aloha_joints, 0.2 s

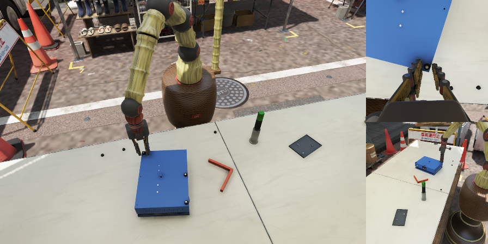R joints 36 24 25 89 0 42 -43, 512 -352 108, 1 0 -100, 12 -99 0, 25. Torso joints 176. Base. Camera 1221 -277 961, -70 13 -70, 22 98 -4
[0.630, 0.411, 0.440, 1.561, 0.008, 0.726, -0.757, 0.19, 0.176, 0.000, 0.000, 0.000]

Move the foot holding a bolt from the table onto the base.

[0.622, 0.394, 0.432, 1.566, 0.008, 0.746, -0.731, 0.08, 0.176, 0.000, 0.000, 0.000]
